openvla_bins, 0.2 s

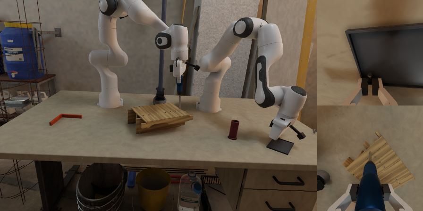R 116 -140 1127, 4 95 32, -25 32 -91, 36. L 636 168 1103, -6 85 52, -74 31 -59, 6. Camera 515, 5 -94 -33

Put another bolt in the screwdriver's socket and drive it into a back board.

137 129 126 131 125 139 86 128 129 128 128 128 128 26
